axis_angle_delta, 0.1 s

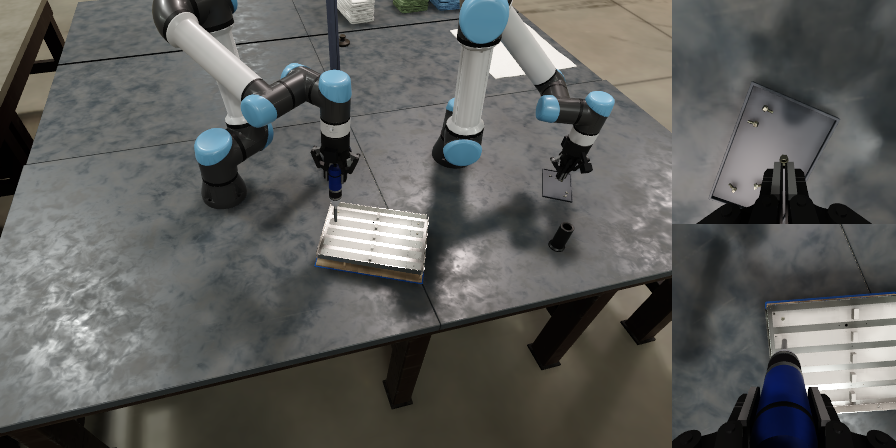R 310 -92 234, 1 0 -100, 50 87 0, 38. L 317 688 74, -3 1 -100, -14 -99 0, 2. Camera 1227 -321 1076, -65 16 -74, 24 97 0

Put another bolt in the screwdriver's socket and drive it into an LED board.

right position: 0.0 0.1 2.9; rotation: 0.01 1.00 -0.09 0.2; gripper: 0.0
left position: 0.6 -0.9 3.3; rotation: -0.56 0.30 -0.77 3.2; gripper: 0.0
